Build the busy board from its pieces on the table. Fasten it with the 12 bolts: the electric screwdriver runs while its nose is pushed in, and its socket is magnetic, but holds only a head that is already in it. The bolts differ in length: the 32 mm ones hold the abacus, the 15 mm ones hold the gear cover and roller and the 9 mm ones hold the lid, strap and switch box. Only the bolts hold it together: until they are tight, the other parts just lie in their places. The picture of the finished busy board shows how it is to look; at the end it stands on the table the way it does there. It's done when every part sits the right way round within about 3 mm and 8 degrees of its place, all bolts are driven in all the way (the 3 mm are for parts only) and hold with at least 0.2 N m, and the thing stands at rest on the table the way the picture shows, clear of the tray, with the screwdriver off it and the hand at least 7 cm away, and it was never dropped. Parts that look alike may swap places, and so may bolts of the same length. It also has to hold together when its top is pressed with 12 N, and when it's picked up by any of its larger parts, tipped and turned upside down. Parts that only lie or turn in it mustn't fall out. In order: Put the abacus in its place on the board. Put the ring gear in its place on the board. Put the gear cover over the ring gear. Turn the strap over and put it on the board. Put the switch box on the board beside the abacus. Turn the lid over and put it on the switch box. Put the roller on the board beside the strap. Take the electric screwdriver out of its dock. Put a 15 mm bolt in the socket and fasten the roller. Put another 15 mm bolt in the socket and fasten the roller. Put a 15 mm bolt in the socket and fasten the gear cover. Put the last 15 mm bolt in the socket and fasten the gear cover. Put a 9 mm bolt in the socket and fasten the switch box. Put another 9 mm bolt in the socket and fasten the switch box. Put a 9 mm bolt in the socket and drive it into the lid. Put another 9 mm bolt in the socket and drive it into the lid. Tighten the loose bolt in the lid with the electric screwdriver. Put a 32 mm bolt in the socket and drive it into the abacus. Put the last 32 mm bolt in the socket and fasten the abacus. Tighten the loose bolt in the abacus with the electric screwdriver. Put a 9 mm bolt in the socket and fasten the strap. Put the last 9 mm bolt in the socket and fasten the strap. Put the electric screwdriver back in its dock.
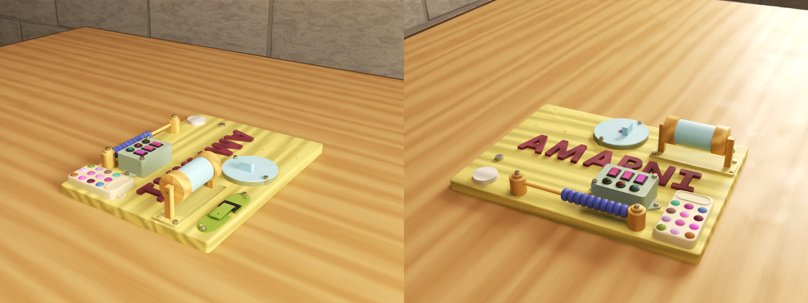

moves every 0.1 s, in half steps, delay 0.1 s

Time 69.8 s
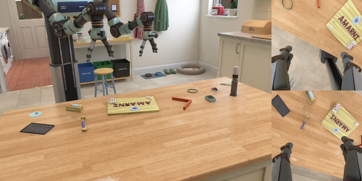C520 R453565557500600500570500571126t500425646i512574647m488574647e395533606 L518585661501600501429502429126t500575645i512426647m488426647e464549714

R498498501 L498498501
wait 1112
Rt500503500i500497500m500497500 L498496501
R506500502500502500500t500505500i500495500m500495500 L498480501493500494500
R516502502500504500500t500508500i500493500m500493500 L496460501487500486500
R522504504500504500500t500511500i500489500m500489500 L495444505480500480500
R521504506501504498500t500510500i500489500m500489500 L495434505476500475500
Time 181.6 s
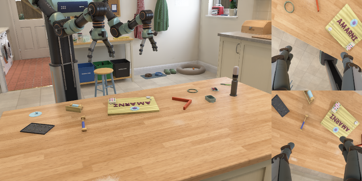C520 R455566557500600500571500570121t500430646i512568647m488568647e396532606 L518581661506600497429502429126t500575645i512426647m488426647e464550718

R519502505499504498500t500508500i500489500m500489500 L495428505476500475500
R520502503498504499500t500506499i500490499m500490499 L495428503476500475500
R522504504500504500500t500505500i500489500m500489500 L496440501478500480500
R522506502500504500500t500506500i500489500m500489500 L496456501483500485500
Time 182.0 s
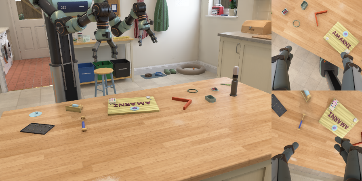C520 R460567558500600500573500568096t500442646i512555647m488555647e399529605 L518566661525595479430503429126t500575645i512426647m488426647e465548731

R520504501501504498500t500507500i500488500m500488500 L498476501492500492500
R520504503501504498500t500508500i500488500m500488500
R520504503500506500500t500509500i500488500m500488500
R518502503t500509500i500488500m500488500
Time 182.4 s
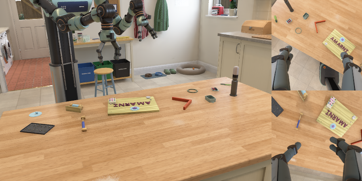C520 R465569558501600500575499566075t500449646i512541647m488541647e401526605 L518560661532591472430502429126t500575645i512426647m488426647e466546737

R510500503t500509500i500488500m500488500
Rt500509500i500488500m500488500
Rt500511500i500493500m500493500
Rt500512500i500494500m500494500
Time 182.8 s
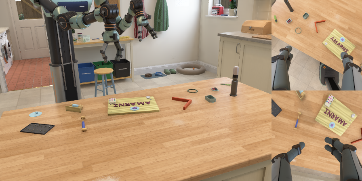C520 R468569559500600500576500564051t500460646i512527647m488527647e403523604 L518560661531591472430502429126t500575645i512426647m488426647e466546738

Rt500512500i500496500m500496500
Rt500506500i500499500m500499500
Rt500508498i500492498m500492498
Rt500516494i500486495m500486495
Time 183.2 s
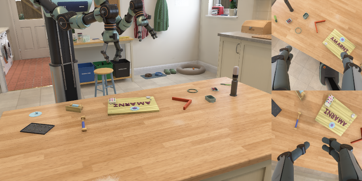C520 R468569559500600500576499565032t500473646i512522647m488522647e403523604 L518560661531591472430502429126t500575645i512426647m488426647e466546738

Rt500520492i500483494m500483494 B500501497
Rt500513495i500490497m500490497 B501505487
Rt500492505i500510504m500510504 B503510472
Rt500487506i500514505m500514505 B505515456
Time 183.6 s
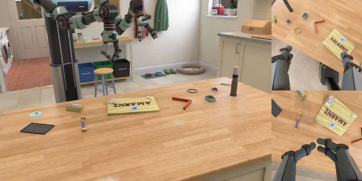C520 R467569558500600500577499563000t500491639i512507642m488507642e403523604 L518560659531591472429502430126t500575645i512426647m488426647e468546737

Rt500489505 B506520444
B506523437
B507525431
L497496503 B508524430
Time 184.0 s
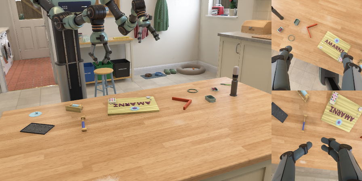C520 R452569548500600500586499550024t500479645i512520647m488520647e396523604 L519560641526591467419502442126t500575645i512426647m488426647e481546725

B508523432
B506521440
B505517451
B504513463
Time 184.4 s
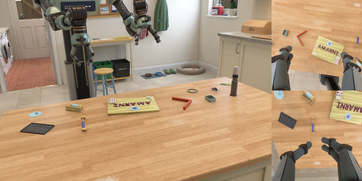C520 R432569540501600500595499532025t500478645i512521647m488521647e388523607 L516560617519591463409502459126t500575645i512426647m488426647e496546707

B502507479
hold
hold
hold
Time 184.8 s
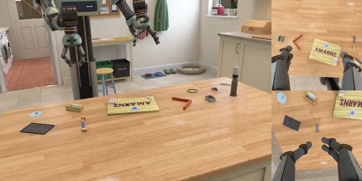C520 R424569538501600500597499525025t500478645i512521647m488521647e385523608 L513560609516591461406502466126t500575645i512426647m488426647e500546700

hold
hold
hold
hold
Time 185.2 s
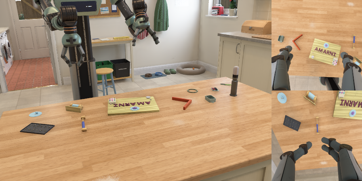C520 R423569539501600500597499525025t500478645i512521647m488521647e385523608 L513560609516591461406502466126t500575645i512426647m488426647e500546700

hold
hold
hold
hold
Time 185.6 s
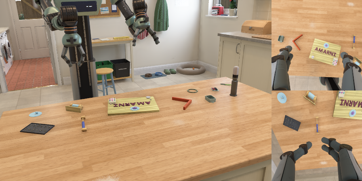C520 R424569539500600500597500525025t500478645i512521647m488521647e385523608 L513560609516591461406502466126t500575645i512426647m488426647e500546700

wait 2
L498500501
R498504501 L498504501
R498514501e499512496 L497512503e499516496
R495522503e501524496 L497522503e500528494
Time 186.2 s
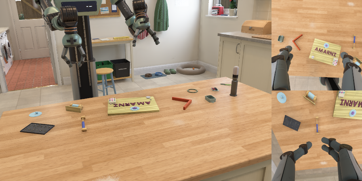C520 R424570538500600500597500525025t500478645i512521647m488521647e385523608 L513561609516591461406502466126t500575645i512426647m488426647e499547701

R497530503e501532498 L498530501e500536494
R498536501e501536496 L498536499e500540494
R498544501e501544496 L498542501e499548496
R498550501e501550496 L498550501e499554496
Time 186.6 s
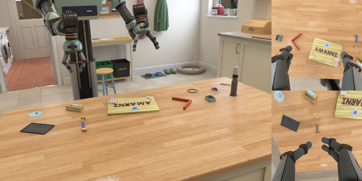C520 R424578539500600500597500525025t500478645i512521647m488521647e385530608 L513569609516591461406502466126t500575645i512426647m488426647e500554700

R497556503e501556496 L498556501e499562496
R497560503e501564496 L497560503e502568494
R498566501e502572494 L497564503e506578493
R498568499e502582492 L498568501e509588490
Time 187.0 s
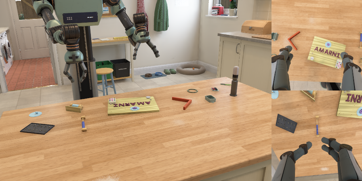C520 R424591539501600500597499525025t500478645i512521647m488521647e385542608 L513582609516591462406502466126t500575645i512426647m488426647e498565701

R498570499e505590491 L499570502e516598488
R498574501e505604489 L497574503e521610485
R500574500e508612486 L497574503e527620482
R501570498e509618482 L497572503e535626478
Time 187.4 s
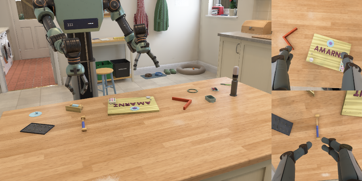C520 R423608539501600499597499525025t500478645i512521647m488521647e384554609 L513598609516591462406502466126t500575645i512426647m488426647e495576702

R501570498e511628480 L497574503e540636475
R501568498e512636478 L497568503e547644473
R501564496e514640477 L498564506e553648471
R501560496e515644475 L498562506e556654469
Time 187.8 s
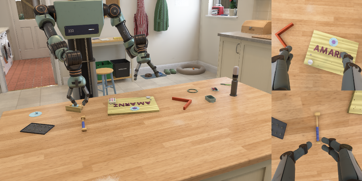C520 R423624539502600497597498525025t500478645i512521647m488521647e383565610 L513614609516591463406502466126t500575645i512426647m488426647e492588704

R501556496e515646473 L497558503e559656466
R501548496e518644472 L497548503e563656465
R502544494e518642472 L497544503e565654466
R503534495e518634470 L497536503e566646464
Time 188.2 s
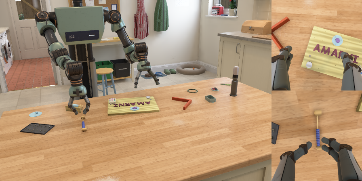C520 R423636539503600497597498525025t500478645i512521647m488521647e383576611 L513627609516591463406502466126t500575645i512426647m488426647e491598704

R503526495e518624470 L497526505e565636466
R503520497e518614472 L497520505e563626465
R501510496e515600473 L497512503e561612467
Re515582475 Le556594469
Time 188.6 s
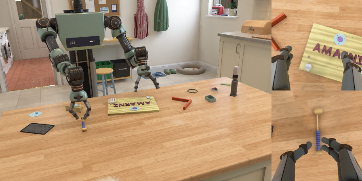C520 R423642539502600498597499525025t500478645i512521647m488521647e383585610 L513632609516591462406502466126t500575645i512426647m488426647e493608704

Re513568476 Le549578472
Re511552480 Le540562475
Re509536484 Le530546481
R500498500e506524487 Le521530485
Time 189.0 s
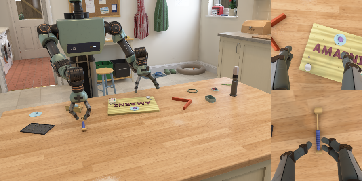C520 R423642539501600499597499525025t500478645i512521647m488521647e384593609 L513633609516591462406502466126t500575645i512426647m488426647e497615702

hold
hold
hold
hold
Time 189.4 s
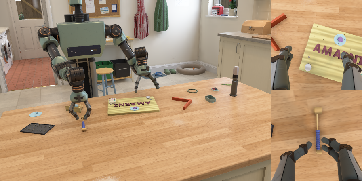C520 R424642538501600500597499525025t500478645i512521647m488521647e385596607 L513632609516591461406502466126t500575645i512426647m488426647e500619700

hold
hold
hold
hold
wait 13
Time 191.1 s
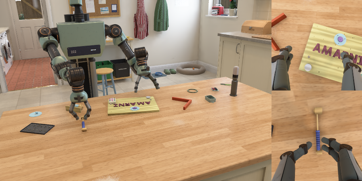C520 R424642539501600500597499525025t500478645i512521647m488521647e385596607 L513633609516591461406502466126t500575645i512426647m488426647e500619700

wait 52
R498502501
R499512504
R500524506498500499500
R502534507
R502538507
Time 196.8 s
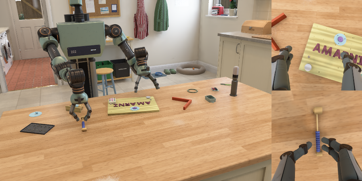C520 R424645539501600500597500525025t500478645i512521647m488521647e385597608 L513633609516591461406502466126t500575645i512426647m488426647e500619700

R501530504
R498522501
R498510501
hold
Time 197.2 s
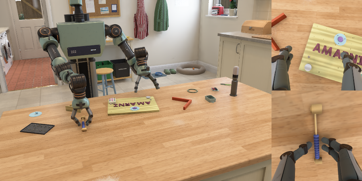C520 R425652540501600499597500525025t500478645i512521647m488521647e385598609 L513633609516591461406502466126t500575645i512426647m488426647e500619700

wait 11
Ri500501500
hold
hold
hold
Rt500502500i500498500m500498500
Rt500505500i500495500m500495500
Rm500495500
Rt500505500i500495500m500495500
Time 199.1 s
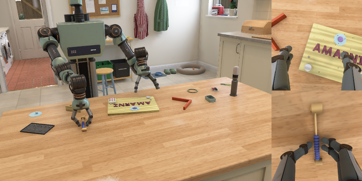C520 R425652540501600499597500525022t500480645i512520647m488519647e385598609 L513633609516591461406502466126t500575645i512426647m488426647e500619700

Rt500505500i500495500m500495500
Rt500505500i500495500m500495500
Rt500505500i500495500m500495500
Rt500503499i500498499m500497499
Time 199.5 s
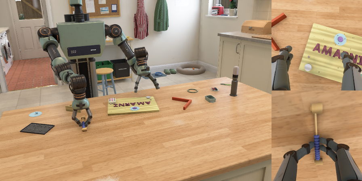C520 R425652540501600499597500525012t500485646i512514647m488514647e385598609 L513633609516591461406502466126t500575645i512426647m488426647e500619700

Rt500515493i500489495m500488495
Rt500526485i500480490m500479490
Rt500532480i500475487m500475486
Rt500530481m500475487
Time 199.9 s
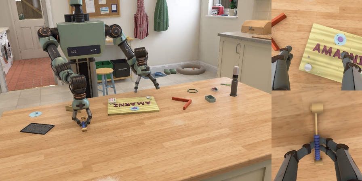C520 R425653540501600499597500525008t500488645i512513646m488513647e385598609 L513633609516591461406502466126t500575645i512426647m488426647e500619700

Rm500474487
Ri500475487
Rt500529482
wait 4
R498490501i500475488m500475487
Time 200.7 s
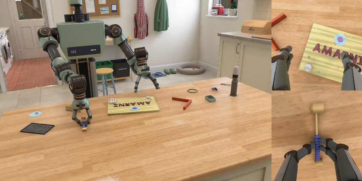C520 R425652540501600499597500525007t500488644i512513646m488512646e385598609 L513633609516591461406502466126t500575645i512426647m488426647e500619700

R498480501
R498474501
R497472503
R498480501
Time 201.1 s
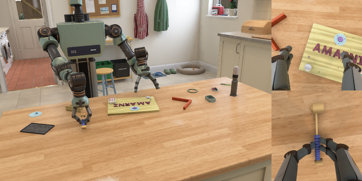C520 R424649540501600499597500525007t500488644i512513646m488512646e385598609 L513633609516591461406502466126t500575645i512426647m488426647e500619700

hold
hold
R498498501
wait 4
R499494502 L499494502
